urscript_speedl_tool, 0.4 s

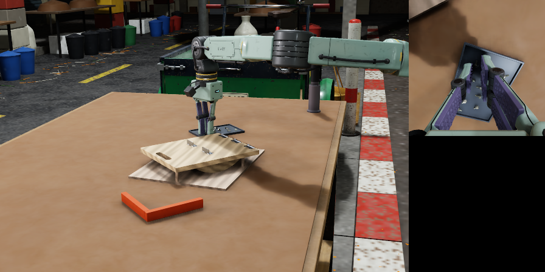R 0 459 1658, 0 100 0, -71 0 70, 12. Base. Camera 483, -1 28 96, 100 2 0

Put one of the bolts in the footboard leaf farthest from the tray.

speedl(in_tool([0.000, 0.000, 0.008, 0.00, 0.00, 0.00]), a=5)
rq_move(229)
set_base([0.000, 0.000, 0.000])
